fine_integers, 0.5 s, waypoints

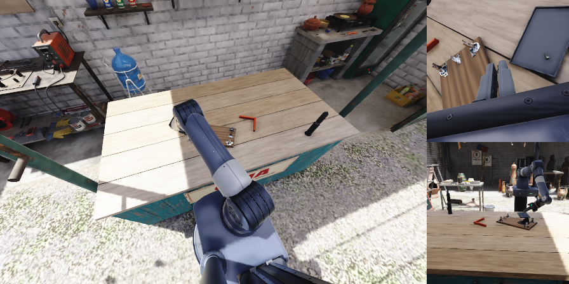R 525 6 844, -41 -71 -57, -74 62 -25, 6. Base. Camera 10 132 1604, 54 -18 -82, -31 -95 0
52472,592,84450,8240,-21218,7504,613,0,0,0

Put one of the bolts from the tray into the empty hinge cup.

57876,1104,86047,2073,-25213,7175,13,6,-9,-1
